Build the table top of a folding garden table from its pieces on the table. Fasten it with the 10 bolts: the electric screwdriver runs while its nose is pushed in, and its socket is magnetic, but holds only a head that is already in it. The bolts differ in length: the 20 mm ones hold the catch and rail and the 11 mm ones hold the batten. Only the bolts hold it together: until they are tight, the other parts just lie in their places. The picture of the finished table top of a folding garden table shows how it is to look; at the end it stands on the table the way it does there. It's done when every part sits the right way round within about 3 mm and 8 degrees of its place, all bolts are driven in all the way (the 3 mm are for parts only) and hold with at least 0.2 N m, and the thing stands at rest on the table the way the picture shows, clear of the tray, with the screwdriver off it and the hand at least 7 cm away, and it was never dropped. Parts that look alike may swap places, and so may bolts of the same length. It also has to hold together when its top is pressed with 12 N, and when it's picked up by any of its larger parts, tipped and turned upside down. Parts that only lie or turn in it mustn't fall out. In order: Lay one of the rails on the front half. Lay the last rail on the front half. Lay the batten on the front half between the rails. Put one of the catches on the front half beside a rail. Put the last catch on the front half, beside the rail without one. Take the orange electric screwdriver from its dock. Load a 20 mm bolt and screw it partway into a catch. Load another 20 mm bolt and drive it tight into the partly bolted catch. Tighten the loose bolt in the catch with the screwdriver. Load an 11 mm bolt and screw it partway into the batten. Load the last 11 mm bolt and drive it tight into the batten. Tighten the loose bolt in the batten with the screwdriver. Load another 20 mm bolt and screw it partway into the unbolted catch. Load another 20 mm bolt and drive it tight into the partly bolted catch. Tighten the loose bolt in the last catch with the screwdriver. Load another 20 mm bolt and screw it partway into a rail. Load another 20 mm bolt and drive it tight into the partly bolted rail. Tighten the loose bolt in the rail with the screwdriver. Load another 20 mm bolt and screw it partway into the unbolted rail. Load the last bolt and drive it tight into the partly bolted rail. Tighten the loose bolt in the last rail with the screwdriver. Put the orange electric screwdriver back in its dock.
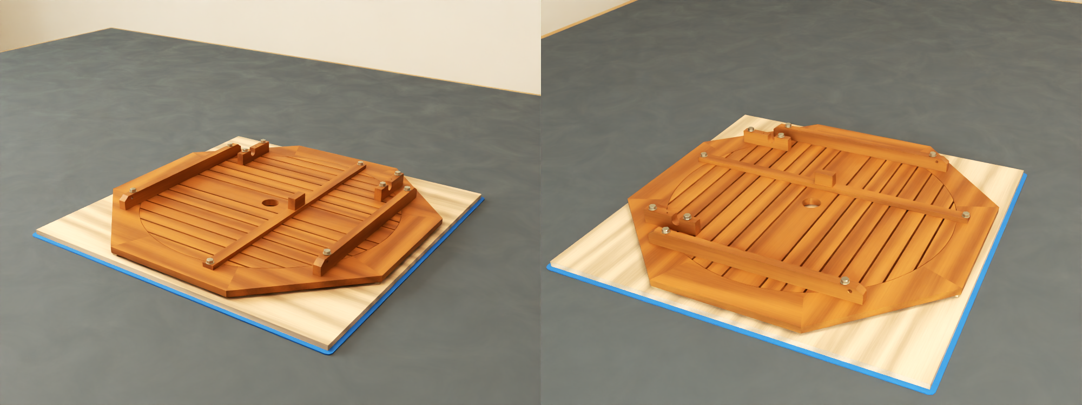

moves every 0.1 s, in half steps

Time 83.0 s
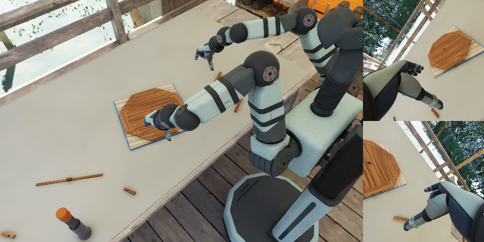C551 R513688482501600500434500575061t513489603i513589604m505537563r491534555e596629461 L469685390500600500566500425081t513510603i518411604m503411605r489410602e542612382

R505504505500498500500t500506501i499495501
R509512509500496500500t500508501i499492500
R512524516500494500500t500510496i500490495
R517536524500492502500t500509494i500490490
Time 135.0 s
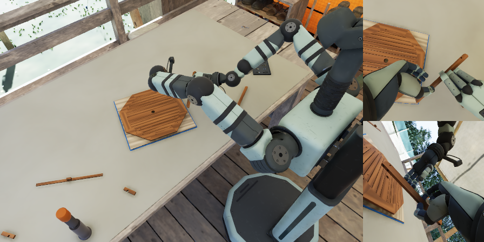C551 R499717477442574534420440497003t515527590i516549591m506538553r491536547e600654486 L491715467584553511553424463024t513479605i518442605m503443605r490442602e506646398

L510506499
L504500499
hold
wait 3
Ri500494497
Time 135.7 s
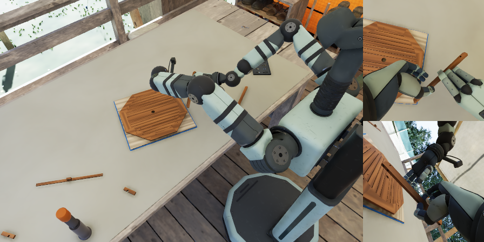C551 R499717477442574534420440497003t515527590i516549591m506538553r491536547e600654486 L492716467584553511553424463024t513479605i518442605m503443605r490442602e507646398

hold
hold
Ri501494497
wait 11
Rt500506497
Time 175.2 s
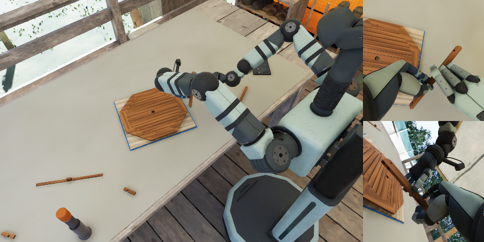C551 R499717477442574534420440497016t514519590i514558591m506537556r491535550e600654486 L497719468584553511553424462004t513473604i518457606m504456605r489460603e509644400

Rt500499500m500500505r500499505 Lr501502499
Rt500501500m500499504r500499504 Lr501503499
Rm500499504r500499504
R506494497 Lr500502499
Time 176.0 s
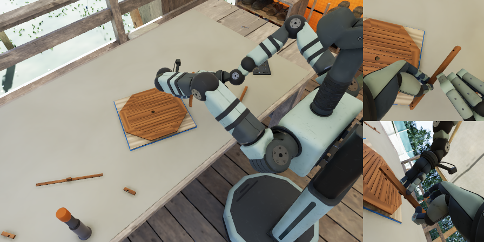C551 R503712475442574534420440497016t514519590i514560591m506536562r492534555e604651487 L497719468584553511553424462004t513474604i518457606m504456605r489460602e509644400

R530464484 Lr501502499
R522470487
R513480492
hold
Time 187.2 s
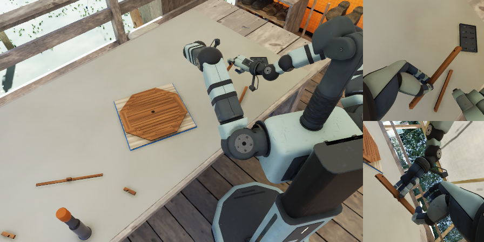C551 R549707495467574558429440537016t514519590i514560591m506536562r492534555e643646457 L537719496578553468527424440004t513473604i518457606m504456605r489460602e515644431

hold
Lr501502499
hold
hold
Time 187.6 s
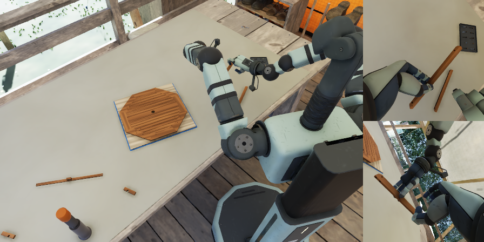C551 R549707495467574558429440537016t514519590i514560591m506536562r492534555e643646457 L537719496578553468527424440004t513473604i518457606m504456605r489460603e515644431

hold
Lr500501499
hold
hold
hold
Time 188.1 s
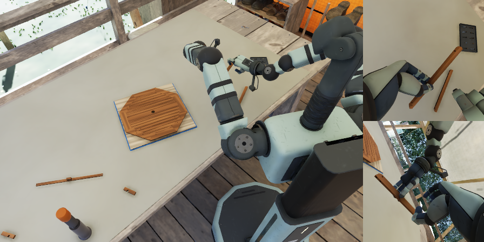C551 R549707495467574558429440537016t514519590i514560591m506536562r492534555e643646457 L537719496578553468527424440004t513473604i518457606m504456605r489460602e515644431

R502498498
R510498499498502500500 L497498496502504500500
R522498501496504499500 L493500495506508501500
R536500501492506499500 L485502494510514501500
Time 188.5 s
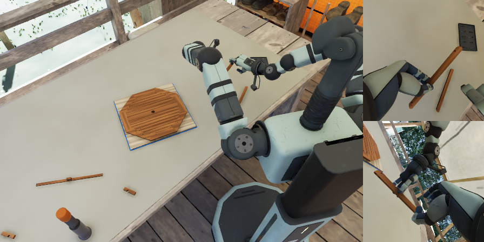C551 R552707495468576557430441540016t514519590i514560591m506536562r492534555e645645456 L536719495577554466524426437004t513473604i518457606m504456605r489460602e514644431

R552502501488510496500 L479504491512520502500
R570500505482514496500 L473504490516526502500
R582502507478516495500 L469504488520528503500
R592502506478516495500 L467504488520530501500
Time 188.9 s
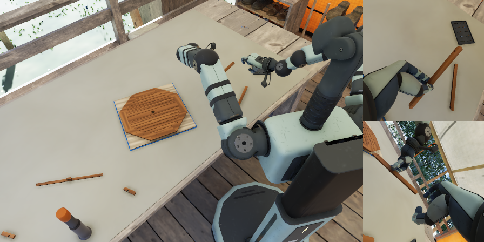C551 R567708496476584549433449554016t514519590i514560591m506536562r492534555e655642453 L529720494569560459512435425004t513473604i518457606m504456605r489460602e512646431

R596502506478516495500e568492474 L468504486520532501500
R598502509477518493500 L466504485520532503500
R600502509477518493500 L466504485520530503500
R596502506476518495500e563504468 L466504485520530503500
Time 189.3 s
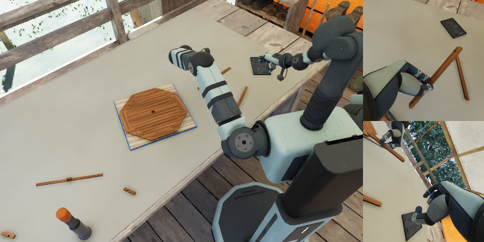C551 R589709498485592537439462570016t514519590i514560591m506536562r492534555e670640446 L521722491558568454494447415004t513473604i518457606m504456605r489459602e508648431

R596502508476518495500 L468504486520530503500
R598502509477518493500 L467504488520530503500
R596502508479518493500 L467504488520530501500
R594502508479518493500 L468504486520532501500
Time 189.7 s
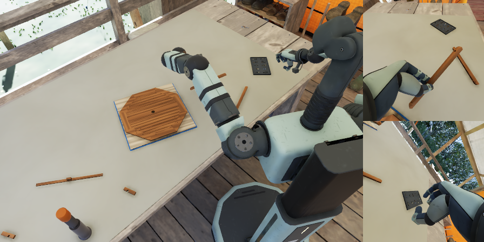C551 R610710499493597522449478583016t514519590i514560591m506536562r492534555e682641438 L514723489546576453475461412004t513473604i518457606m504456605r489459602e504652430

R594500508477518493500 L466506484518532502500
R592498508476518495500e535514476 L468506484518530502500
R588498507480516495500 L468506486520530503500
R574502504482514496500 L468506486520530503500
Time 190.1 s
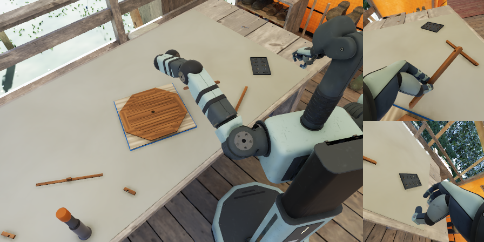C551 R630710501498600506459493591016t514519590i514560591m506536562r492534555e691644432 L506725486533583456455473415004t513473604i518457606m504456605r489459602e499656429

R558500501486510496500 L466506484520530501500
R538498501490506497500 L466506484520530501500e470522486
R522498499494504497500 L468506484520532503500
R510498497 L468504482520532503500
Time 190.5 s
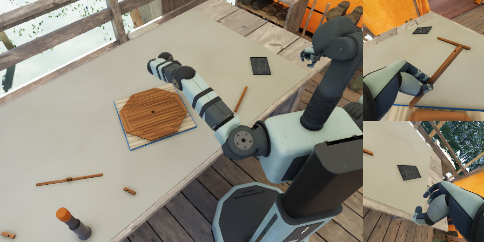C551 R637710501500600500463500593016t514519590i514560591m506536562r492534555e693645430 L498726483523590462436484425004t513473604i518457606m504456605r489459602e493660427

L464506481520530503500e472524484
L464506481520530501500
L468504482520530501500e472524482
L468506484520530503500e476520485
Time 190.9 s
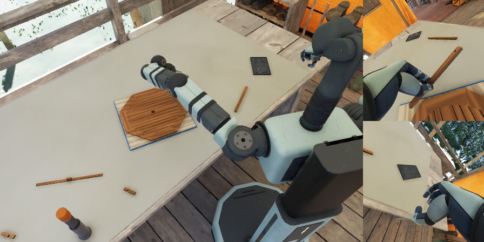C551 R637710501500600500463500593016t514519590i514560591m506536562r492534555e693646429 L490728481514595473421494439004t513473604i518457606m504456605r489459602e487665423

L468506484520532503500
L466504484518530502500
L466504482520530503500
L468504482520530503500
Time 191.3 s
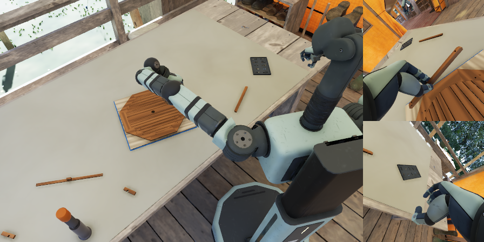C551 R637710501500600500463500593016t514519590i514560591m506536562r492534555e693646429 L482729478507599485409500459004t513473604i518457606m504456605r489459602e482671420

L470508482518528502500
L475518487514524502500
L483528490510518501500
L491532493506510501500
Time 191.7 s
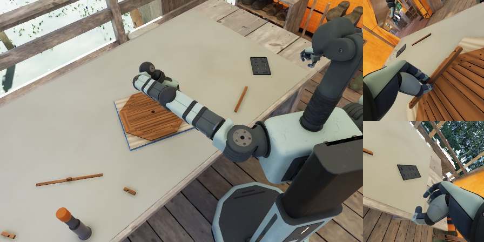C551 R637710501500600500463500593016t514519590i514560591m506536562r492534555e693646429 L477734476504600493404503474004t513473604i518457606m504456605r489459602e480677418

L499528496
L502524496
L502520498
L502510498
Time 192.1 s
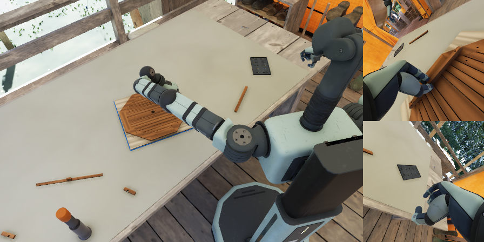C551 R637710501500600500463500593016t514519590i514560591m506536562r492534555e693646429 L476739476504600494403503474004t513473604i518457606m504456605r489459602e480680418

hold
hold
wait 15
Lr500501500
hold
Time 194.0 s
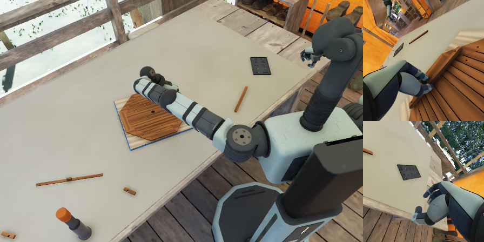C551 R637710501500600500463500593016t514519590i514560591m506536562r492534555e693646429 L476740476504600494403503474004t513473604i518457606m504456605r489459602e480680418

hold
Lr501502499
hold
hold
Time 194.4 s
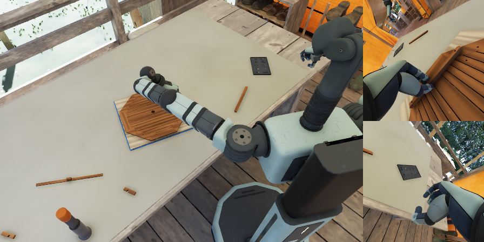C551 R637710501500600500463500593016t514519590i514560591m506536562r492534555e693646429 L476740476504600494403503474004t513473604i518457606m504456605r489459603e480680418

Lr500501500
hold
hold
Lt501492498r501502499
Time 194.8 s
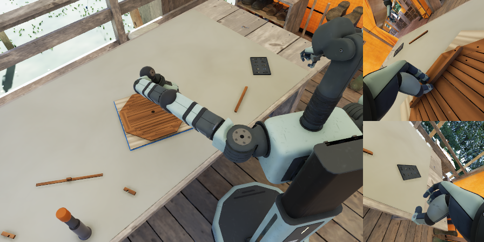C551 R637710501500600500463500593016t514519590i514560591m506536562r492534555e693646429 L476740476504600494403503474004t513473604i518457606m504456605r489459603e480680418

hold
hold
hold
Lr500501499
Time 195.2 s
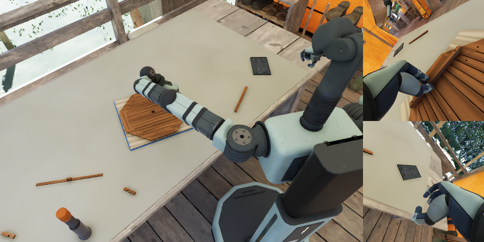C551 R637710501500600500463500593016t514519590i514560591m506536562r492534555e693646429 L476740476504600494403503474004t513473604i518457606m504456605r490459603e480680418

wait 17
Lt500492498
hold
hold
hold
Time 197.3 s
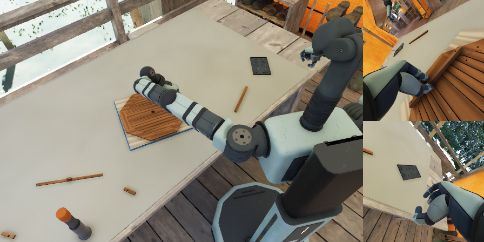C551 R637710501500600500463500593016t514519590i514560591m506536562r492534555e693646429 L476740476504600494403503474004t513473604i518457606m504456605r489459602e480680418

hold
hold
L502500496502498500500
L502502496502496500500
L503502494
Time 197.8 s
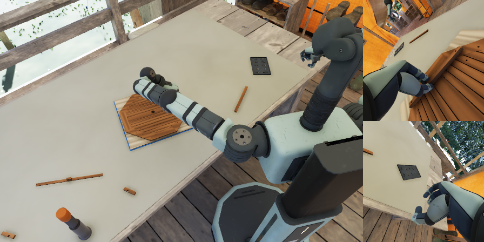C551 R637710501500600500463500593016t514519590i514560591m506536562r492534555e693646429 L477740476504600495404503473004t513473604i518457606m504456605r489459602e480680418

L502504496
hold
L501502496
L501500496
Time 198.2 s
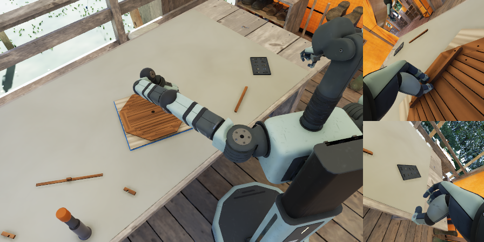C551 R637710501500600500463500593016t514519590i514560591m506536562r492534555e693646429 L477741476504600495404503472004t513473604i518457606m504456605r489459602e480681418

hold
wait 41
L502500496r500501500
hold
hold
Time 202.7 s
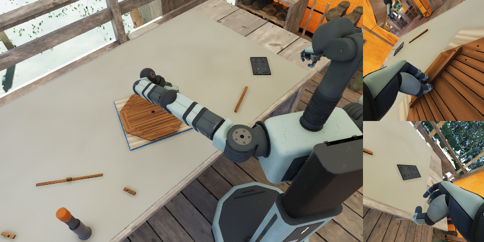C551 R637710501500600500463500593016t514519590i514560591m506536562r492534555e693646429 L477741476504600495404503472004t513473604i518457606m504456605r489459603e480681418

hold
Lr500502499
hold
hold
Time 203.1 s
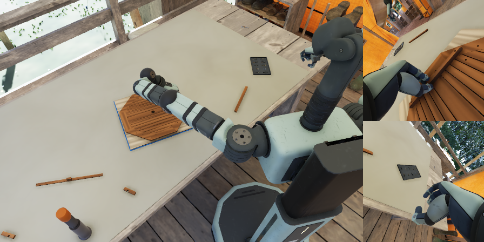C551 R637710501500600500463500593016t514519590i514560591m506536562r492534555e693646429 L477741476504600495404503472004t513473604i518457606m504456605r489459603e480681418

hold
hold
hold
hold
hold
hold
hold
hold
hold
Lr501502499
hold
hold
hold
Lr500501499
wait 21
Lt501494498
Lt500497500i500501500r500501500
Lt500501500i500499500r500499500
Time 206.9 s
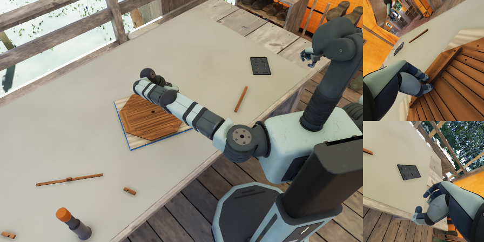C551 R637710501500600500463500593016t514519590i514560591m506536562r492534555e693646429 L477741476504600495404503472004t513473604i518457606m504456605r489459602e480681418

Lm500499500
Lt500501500i500499500m500498500r500499500
Lr500498500
Lt500502499i500498500m500497500r500497500
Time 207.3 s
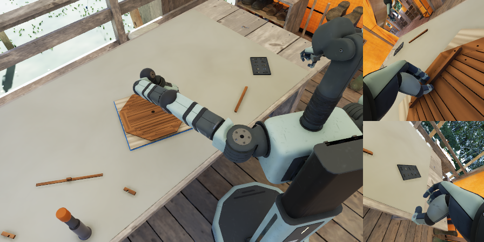C551 R637710501500600500463500593016t514519590i514560591m506536562r492534555e693646429 L477741476504600494404503472007t512475605i518455606m504455605r489458602e480681418

Lt500505500i500494500m500493500r500493500
Lt500507500i499489500m500490501r501491500
Lt500505500i500489499r500489500
Lt500501500i500493499m500495500r500492500
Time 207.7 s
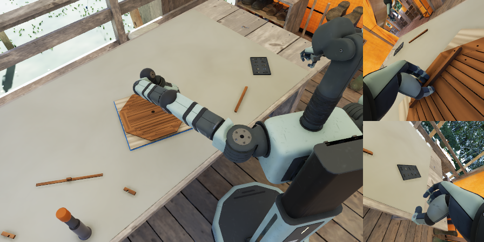C551 R637710501500600500463500593016t514519590i514560591m506536562r492534555e693646429 L477741476504600495404503472022t512481605i518446606m504446605r489448602e480681418

Lr500495500
Lt500498500
Lt500498500
Li500501500
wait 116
R500500498t500502500i500498500 L502496498
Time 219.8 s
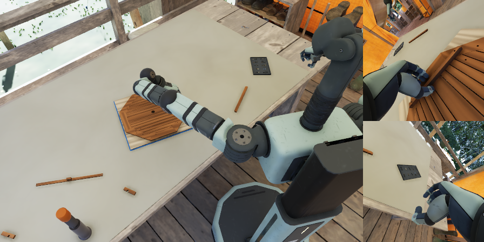C551 R637710501500600500463500593016t514519590i514560591m506536562r492534555e693646429 L477741476504600495404503472022t512479604i518444605m504444605r489443602e480681418

R492502497 L502488498
R483506494500496500500t500505499i501496499m500500498r500500498 L502474498500498500500
R469510490500490500500t500507498i501494498m500500497 L504458497500494500500
R456516484500486500500r500500497 L510450497500490500500e502450498
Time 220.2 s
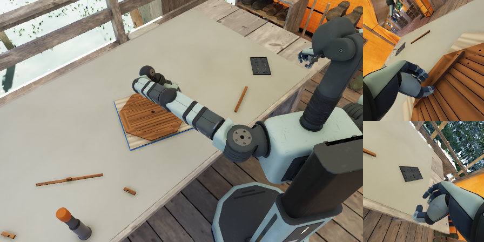C551 R633712500500600500460500592010t514524590i515556590m506536561r492534554e691645431 L477736476505600495404503471022t512479604i518444605m504444605r489443602e480677418

R444520481500484500500t500497501i499502501m500500502r500500502 L517458496500482500500e513432506
R436524478500482500500i499504502 L519470494500474500500
R429526475500480500500e464498532 L519474494500468502500e544408516
R421528472500478500500 L517474492502462502500
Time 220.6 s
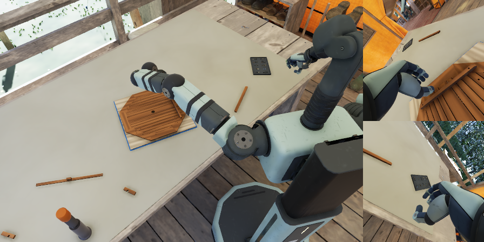C551 R619717496501600500448501586012t514522590i514557592m506536562r492534556e685643437 L480729476505600495411502454022t512478604i518444605m504444605r489443602e485660420

R417528471502476502500 L517472490502460502500e549406494
R415524471502476502500 L517476490500462502500
R415524473500476500500 L519480492500464502500
R415528473500476500500 L517478494499464504500
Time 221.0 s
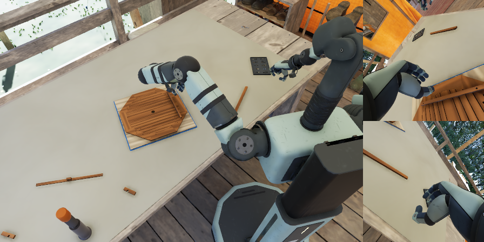C551 R603722491500600500435500576013t514521590i514557592m506536563r492534556e674642445 L483724474505600497426502433022t512478604i518444605m504444605r489443602e496642419

R415528473500476502500 L517478494499462504500
R417528471500476502500 L521476495502462502500
R419528469500476500500e437518536 L521476493502464502500
R417530469500476500500 L521478493500464502500
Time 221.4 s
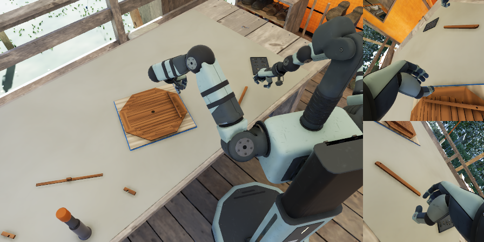C551 R585729485500600500423500563013t514521590i514557592m506536563r492534556e660644453 L487720474504600499447501415022t512478604i518444605m504444605r489443602e507631417

R417528471500476502500 L521478495500462502500
R418526475502476502500 L519478496500462502500
R432530479502480500500 L519476494502464502500
R450536483500486500500 L521476495502464502500
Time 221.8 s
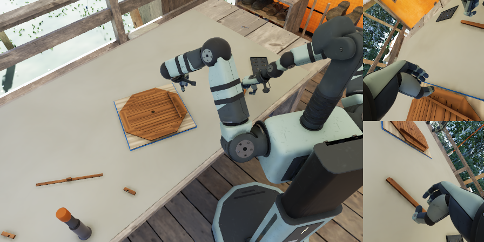C551 R567735480500600500413500548013t514521590i514557592m506536563r492534556e645648458 L491715473502600499473500404022t512478604i518444605m504444605r489443602e519623414

R469536490500492502500 L521478495500466502500
R487534494 L519480496500468502500
R496530498 L515484496500476502500
R502524498 L510490497500486502500
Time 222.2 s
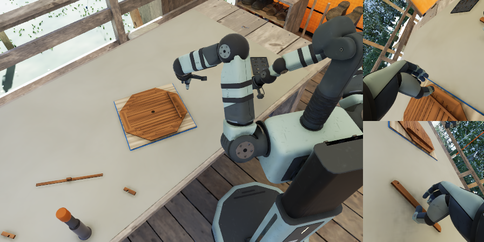C551 R561744478500600500410500544013t514521590i514557592m506536563r492534556e640653460 L495711472501600500499500400022t512478604i518444605m504444605r489443602e530619412

R502514498 L506496499500494500500
L502498498500498500500
R500500498
hold
hold
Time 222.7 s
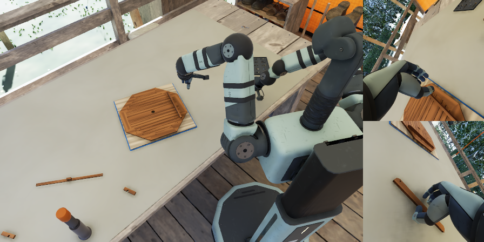C551 R561746478500600500410500544013t514521590i514557592m506536563r492534556e639654461 L496710472501600500502500400022t512478604i518444605m504444605r489443602e532619412

hold
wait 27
R500504498500498500500
R500512498
R500516498
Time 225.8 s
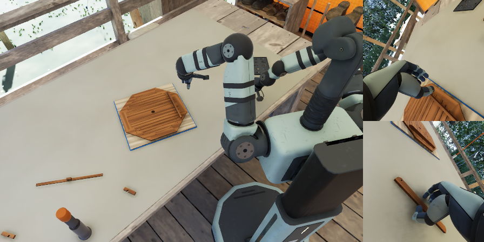C551 R561747478500600500410500543013t514521590i514557592m506536563r492534556e639655461 L496710472501600500502500400022t512478604i518444605m504444605r489443602e532619412

R502516498
R502510498
hold
hold
hold
Ri500501501
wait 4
Rt500501500i500500501
Rt500505500i500496501
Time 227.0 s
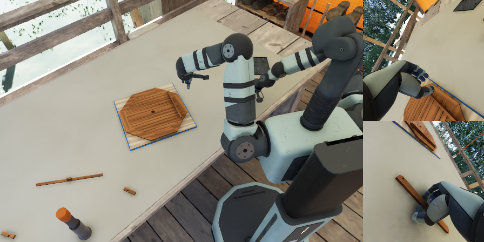C551 R561749478500600500410500543013t514521590i514557591m506536563r492534556e639657462 L496710472501600500502500400022t512478604i518444605m504444605r489443602e532619412

hold
R502502498i500495500
Rt500502500i500495500
Ri500495500
